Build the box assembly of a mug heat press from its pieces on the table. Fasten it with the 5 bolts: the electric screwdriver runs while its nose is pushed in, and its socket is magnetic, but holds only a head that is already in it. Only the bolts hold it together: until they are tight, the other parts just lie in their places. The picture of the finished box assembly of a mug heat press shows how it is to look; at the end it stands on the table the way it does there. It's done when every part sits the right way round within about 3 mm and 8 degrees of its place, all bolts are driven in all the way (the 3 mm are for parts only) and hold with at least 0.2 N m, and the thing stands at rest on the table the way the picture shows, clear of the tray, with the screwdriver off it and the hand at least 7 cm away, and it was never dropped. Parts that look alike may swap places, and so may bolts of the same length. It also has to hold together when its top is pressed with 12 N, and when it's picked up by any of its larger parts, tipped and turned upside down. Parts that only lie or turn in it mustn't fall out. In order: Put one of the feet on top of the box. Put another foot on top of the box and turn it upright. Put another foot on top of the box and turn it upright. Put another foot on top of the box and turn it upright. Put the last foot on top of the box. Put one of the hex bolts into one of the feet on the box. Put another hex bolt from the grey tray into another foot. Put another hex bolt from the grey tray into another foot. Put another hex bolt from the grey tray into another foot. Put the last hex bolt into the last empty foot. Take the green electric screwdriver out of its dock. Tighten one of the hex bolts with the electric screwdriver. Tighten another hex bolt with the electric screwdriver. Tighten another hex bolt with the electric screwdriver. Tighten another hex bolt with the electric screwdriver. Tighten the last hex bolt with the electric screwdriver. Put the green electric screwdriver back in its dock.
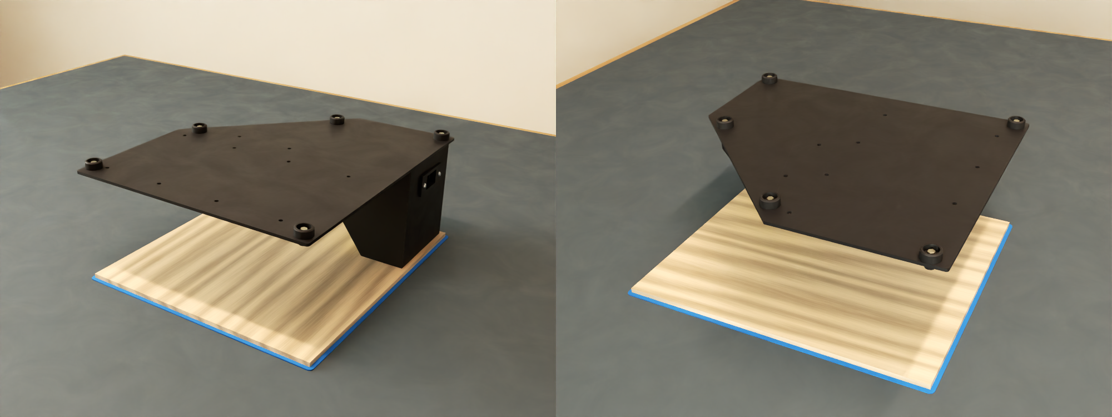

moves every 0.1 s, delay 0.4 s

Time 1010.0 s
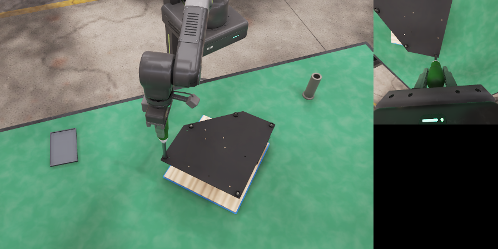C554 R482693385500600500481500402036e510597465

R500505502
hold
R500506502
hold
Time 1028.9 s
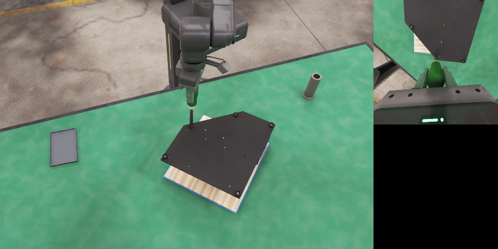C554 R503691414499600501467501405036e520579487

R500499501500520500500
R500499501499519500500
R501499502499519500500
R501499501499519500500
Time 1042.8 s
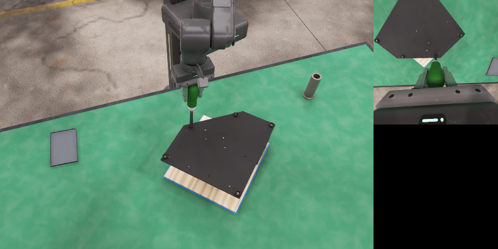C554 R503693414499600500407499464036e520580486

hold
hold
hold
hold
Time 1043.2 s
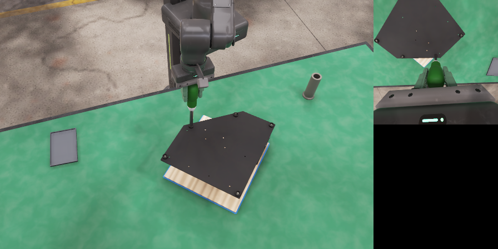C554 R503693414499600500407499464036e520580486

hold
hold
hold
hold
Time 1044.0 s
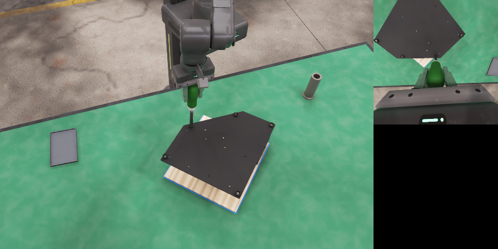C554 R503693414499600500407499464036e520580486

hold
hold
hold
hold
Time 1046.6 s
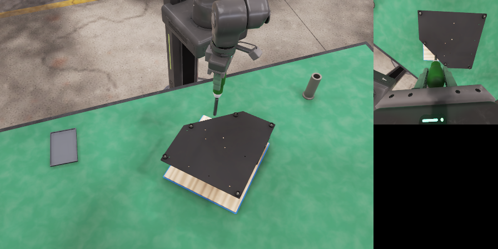C554 R524684421499600500471500404036e528574498

R515498506500486500500
R511498505500493499500
R506499504
R502499502500499500500
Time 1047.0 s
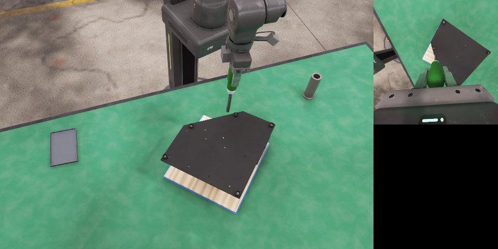C554 R534684425499600500516500401036e532573501

hold
hold
hold
hold
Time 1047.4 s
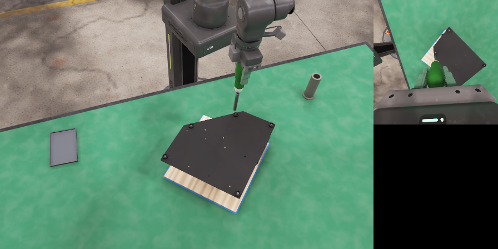C554 R539684426500600500529500404036e533573502

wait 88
R501500502
R503503503
R504506504
R504508504
R503508503
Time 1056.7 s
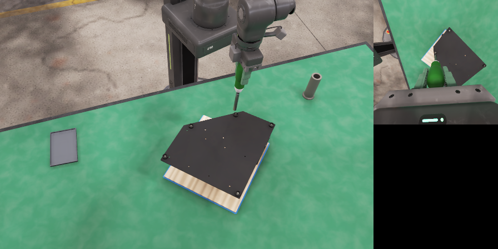C554 R539685426499600500529501404036e533573502

R502507502
R501504501
R500502501
hold
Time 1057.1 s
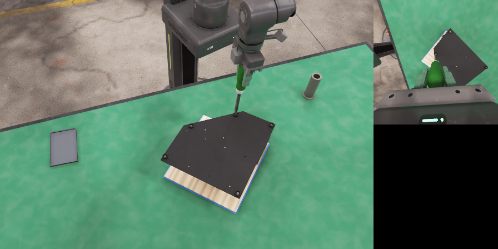C554 R541688427499600501530501404036e534573501

hold
hold
hold
hold
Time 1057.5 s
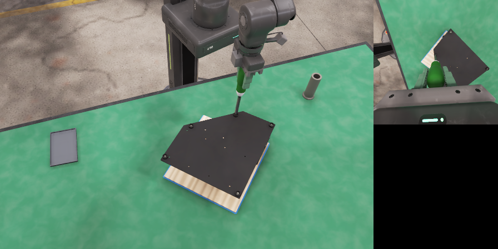C554 R541690427499600501529501404036e535574499

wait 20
R500499501
R500500501
R500502501
R499502502500503500500
R499501502500510500500
R500501501500516500500
R500500501500519500500
R500500501500520500500
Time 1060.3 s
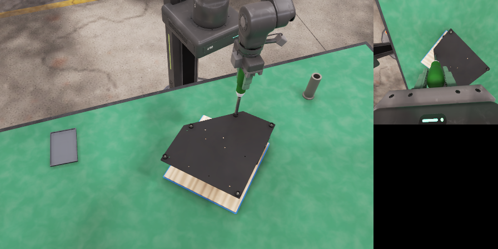C554 R541691427499600501528501404036e535574499

R500500501500520500500
R500500501500519500500
R500500501500519500500
R500500501500520500500
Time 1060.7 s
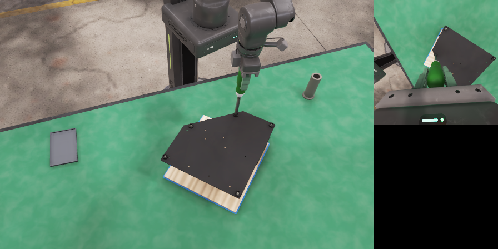C554 R541691427500600500502500400036e535574499

R500500501501520500500
R500499501500519500500
R500499501500519500500
R500499501500519500500
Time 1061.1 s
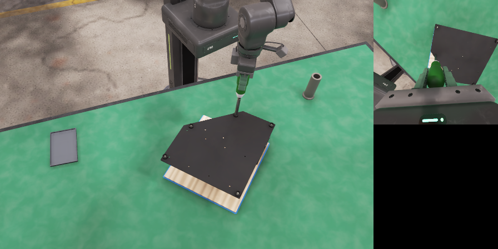C554 R541691427500600500476500403036e535574499

R500499501500519500500
R500500501500519500500
R500500501500520500500
R500500501500517500500
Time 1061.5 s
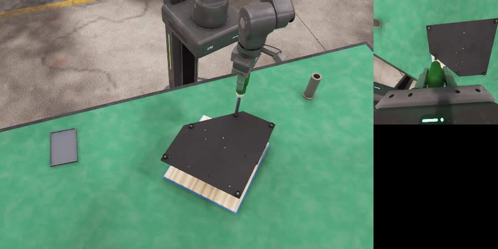C554 R541691427500600500446500416036e535574498

R500500501500510500500
hold
hold
hold
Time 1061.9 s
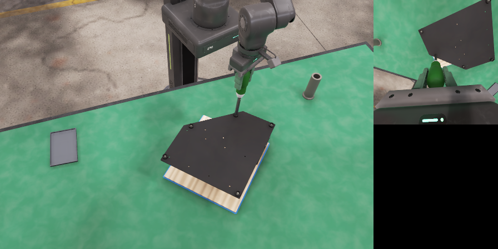C554 R541691427499600500427500432036e535575498

hold
hold
hold
hold
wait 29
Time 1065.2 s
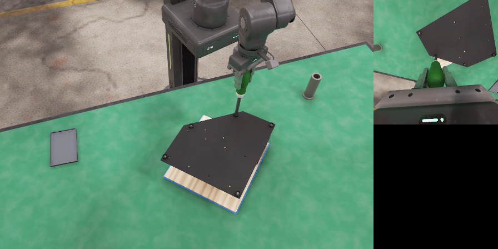C554 R541691426499600500423500436036e535575498

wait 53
R500501501
R500503501
R500504501
hold
R500503501
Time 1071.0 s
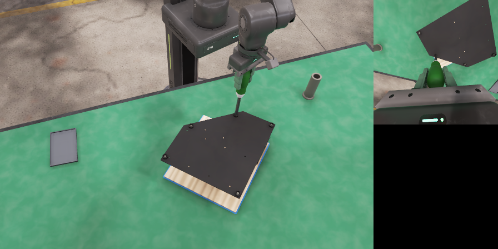C554 R541691426499600500423500436036e535575498

R500504501
hold
hold
R500504501
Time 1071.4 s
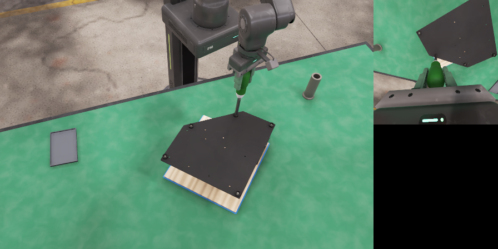C554 R541692426499600500423499436036e535575498

hold
hold
R500504501
hold
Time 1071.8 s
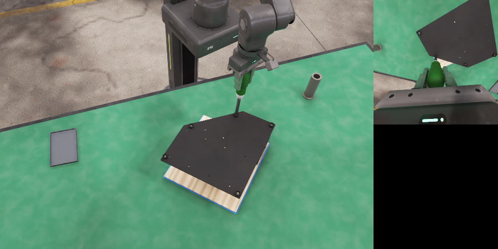C554 R541693426499600500423499436036e535575497

hold
R500505501
hold
hold
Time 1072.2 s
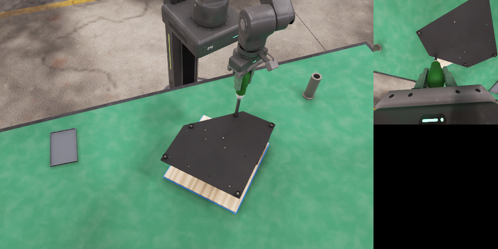C554 R541693426499600500423499436036e535575497

R500504501
hold
hold
R500504501
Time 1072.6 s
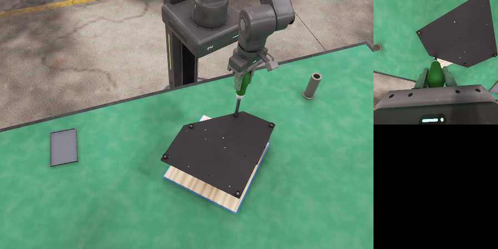C554 R541693426499600500423499436036e535575497

R500505501
hold
hold
R500504501
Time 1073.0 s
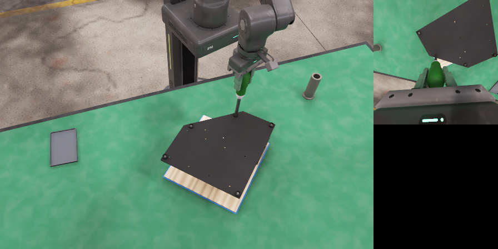C554 R541693426499600500423499436036e535575497

hold
hold
R500504501
hold
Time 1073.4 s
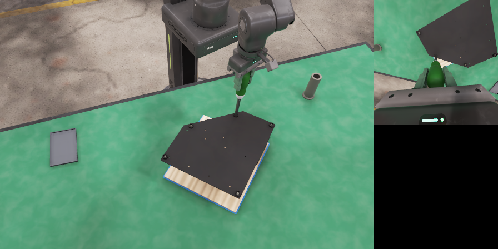C554 R541693426499600500423500436036e535575497

R500505501
hold
hold
R500504501
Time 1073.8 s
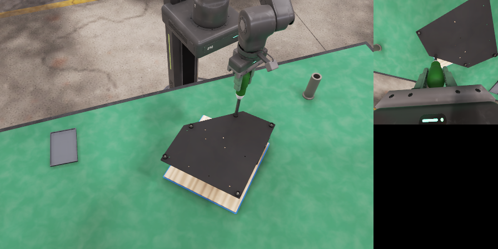C554 R541693426499600500423500436036e535575497

hold
hold
R500504501
hold
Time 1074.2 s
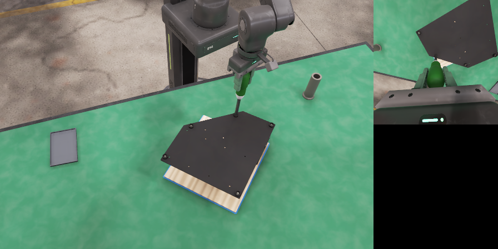C554 R541693426499600500423499436036e536575497

R500505501
hold
hold
hold
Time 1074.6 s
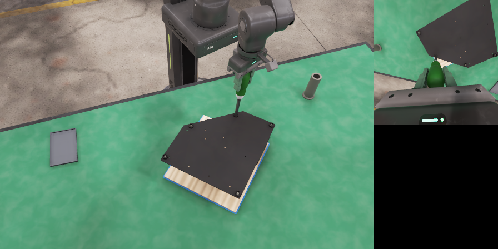C554 R541693426499600500423500436036e536575497

R500504501
hold
hold
hold
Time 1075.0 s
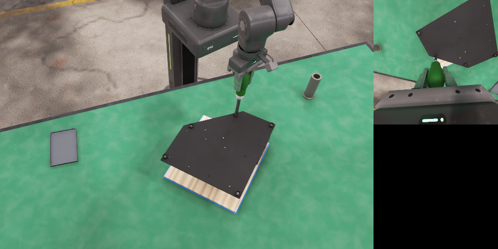C554 R541693427499600500424499435036e536575497

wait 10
R500503501
R500498502
R501492503
R507483506500499500500
R516475511501498500500
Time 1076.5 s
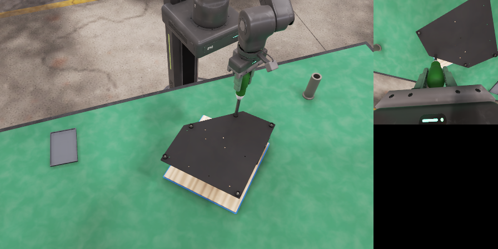C554 R541693426499600500423499436036e536575497

R529478520501494500500
R540487525500490500500
R544494528500487499500
R544497529500486499500
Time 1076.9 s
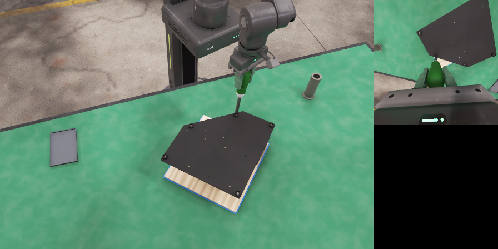C554 R542690427499600500424499435036e535574500

R544498529500485499500
R544498529500485500500
R544499529500486500500
R544499528500486499500
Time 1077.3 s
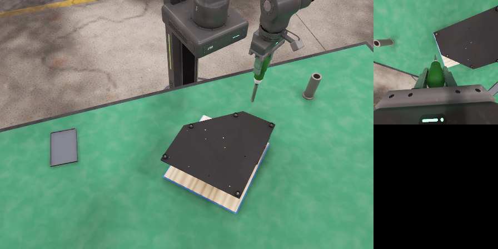C554 R558684437499600500433500426036e538571509

R544499527500485499500
R544499527500485499500
R544500528500486500500
R544499528500486500500
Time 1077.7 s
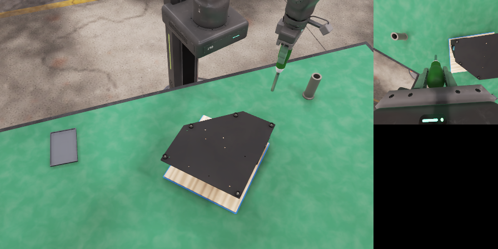C554 R577684449499600500450499413036e543570515

R544499527501485499500
R543500527501486499500
R540501525500488500500
R535502522500491500500
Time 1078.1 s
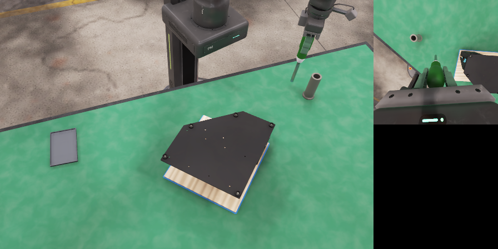C554 R595684460499600499470499405036e549571519

R527505517500494499500
R518508512
R508507506
R502506502
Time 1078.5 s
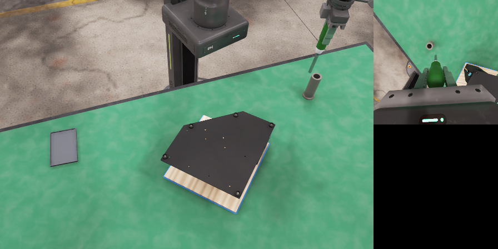C554 R614685472499600500490500401036e557573522

hold
hold
hold
hold
